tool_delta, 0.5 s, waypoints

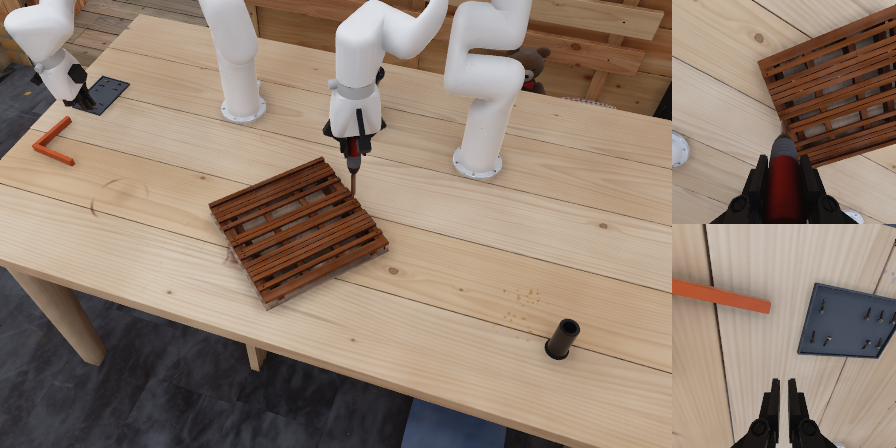R -675 1039 1249, 20 97 12, 21 -16 96, 8. L 31 893 926, 0 100 -1, -99 0 -17, 32. Camera 1122, -1 78 62, 100 1 0

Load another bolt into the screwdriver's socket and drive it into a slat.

R562600534515536516501 L500500499500500500468
